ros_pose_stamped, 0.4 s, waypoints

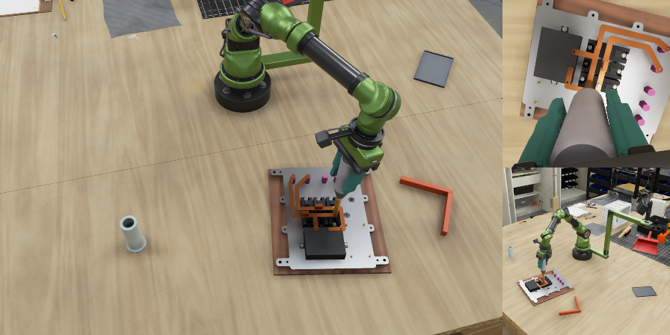R 503 104 192, 4 -17 -98, -98 -19 0, 40. Camera 1047 -240 1033, -59 15 -79, 24 97 0
pose: {position: {x: 0.5031, y: 0.1036, z: 0.1923}, orientation: {x: 0.769, y: -0.633, z: 0.069, w: 0.055}}
gripper: {position: 0.0396}

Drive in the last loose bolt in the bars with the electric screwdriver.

pose: {position: {x: 0.5024, y: 0.1038, z: 0.1889}, orientation: {x: 0.769, y: -0.633, z: 0.067, w: 0.055}}
gripper: {position: 0.0299}
